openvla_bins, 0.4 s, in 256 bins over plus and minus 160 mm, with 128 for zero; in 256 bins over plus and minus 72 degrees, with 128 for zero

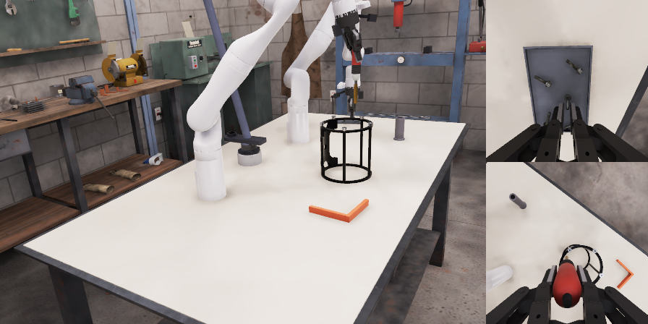R 392 -371 1447, 34 88 33, 6 33 -94, 31. L 572 -252 2189, 7 94 34, 36 -34 87, 9. Camera 588, -8 -94 -34

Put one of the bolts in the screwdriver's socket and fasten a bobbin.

128 128 128 128 128 128 4 128 134 130 128 129 129 29
